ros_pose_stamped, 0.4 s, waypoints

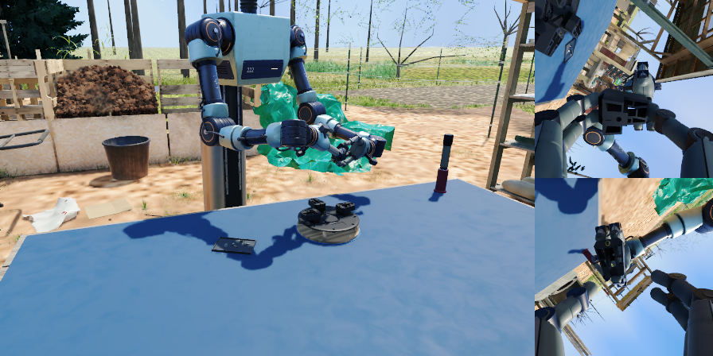R 490 -61 1019, 0 96 -26, -79 16 59, 63, tips 0 -41 145, 12 40 146, -12 39 146. L 489 -7 976, -5 -99 10, 49 6 87, 50, tips 0 34 145, 12 -34 146, -12 -34 146. Base. Camera 1095 -1095 1289, -62 72 -32, 76 65 0
right_pose: {position: {x: 0.4896, y: -0.0615, z: 1.0192}, orientation: {x: -0.351, y: 0.713, z: 0.546, w: 0.266}}
right_gripper: {position: 0.0631}
right_thumb: {thumb_x: 0.0000, thumb_y: -0.0407, thumb_z: 0.1452}
right_index: {index_x: 0.0115, index_y: 0.0395, index_z: 0.1464}
right_middle: {middle_x: -0.0115, middle_y: 0.0395, middle_z: 0.1462}
left_pose: {position: {x: 0.4888, y: -0.0073, z: 0.9755}, orientation: {x: 0.654, y: 0.155, z: -0.205, w: 0.712}}
left_gripper: {position: 0.0504}
left_thumb: {thumb_x: 0.0000, thumb_y: 0.0338, thumb_z: 0.1450}
left_index: {index_x: 0.0115, index_y: -0.0337, index_z: 0.1463}
left_middle: {middle_x: -0.0115, middle_y: -0.0338, middle_z: 0.1463}
base: {forward: 0.0000, left: 0.0000, turn_left: 0.000}

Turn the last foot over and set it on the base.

right_pose: {position: {x: 0.4896, y: -0.0615, z: 1.0193}, orientation: {x: -0.351, y: 0.713, z: 0.546, w: 0.266}}
right_gripper: {position: 0.0634}
right_thumb: {thumb_x: 0.0000, thumb_y: -0.0409, thumb_z: 0.1452}
right_index: {index_x: 0.0115, index_y: 0.0396, index_z: 0.1464}
right_middle: {middle_x: -0.0115, middle_y: 0.0398, middle_z: 0.1462}
left_pose: {position: {x: 0.4934, y: 0.0026, z: 1.0017}, orientation: {x: 0.576, y: 0.198, z: -0.260, w: 0.749}}
left_gripper: {position: 0.0359}
left_thumb: {thumb_x: 0.0000, thumb_y: 0.0090, thumb_z: 0.1381}
left_index: {index_x: 0.0115, index_y: -0.0130, index_z: 0.1415}
left_middle: {middle_x: -0.0115, middle_y: -0.0128, middle_z: 0.1413}
base: {forward: 0.0000, left: -0.0003, turn_left: 0.000}
